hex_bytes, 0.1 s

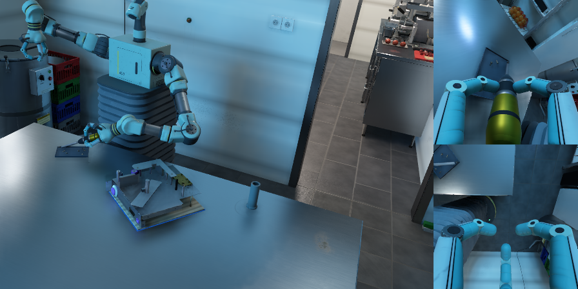R -820 677 2048, 1 100 0, -65 0 76, 36, tips 0 -26 133, 23 13 133, -22 13 133. L -511 953 1774, -87 48 11, -43 -84 33, 28, tips 0 22 131, 18 -10 132, -21 -11 133. Base. Camera 1025, 5 46 89, 99 -11 0

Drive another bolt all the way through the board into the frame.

800800800800800800BF18008008008008008008008008007FF7FE805800800800E89800800800800800800800800800800800800
